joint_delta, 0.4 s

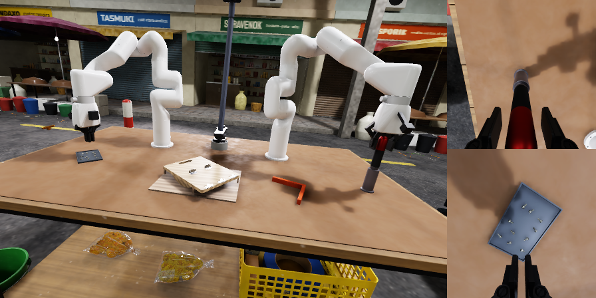R joints 25 -22 -65 149 -28 44 88, 339 -554 105, 1 0 -100, -97 26 -1, 9. L joints -41 -4 -8 126 -1 58 -48, 348 663 200, 0 0 -100, 0 -100 0, 52. Camera 1171 141 391, -94 -9 -32, -12 99 7

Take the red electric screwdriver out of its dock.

R500500500500500500500501 L500501500506500491500463
